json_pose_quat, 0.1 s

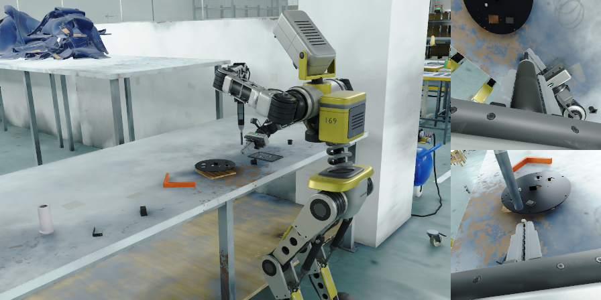R 465 -93 62, 8 92 -39, 100 -8 0, 2. L 465 -80 232, -1 -1 -100, 53 -85 0, 31. Base. Camera -802 1516 649, 63 -73 -27, -76 -64 -3
{"right": {"position": [0.465, -0.093, 0.062], "rotation": [0.374, -0.614, -0.563, -0.407], "gripper": 0.002}, "left": {"position": [0.465, -0.080, 0.232], "rotation": [0.004, 0.961, 0.275, -0.008], "gripper": 0.031}, "base": [0.000, 0.000, 0.000]}

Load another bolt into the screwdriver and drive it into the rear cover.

{"right": {"position": [0.465, -0.091, 0.062], "rotation": [0.373, -0.614, -0.565, -0.407], "gripper": 0.000}, "left": {"position": [0.465, -0.080, 0.233], "rotation": [0.004, 0.962, 0.275, -0.007], "gripper": 0.000}}
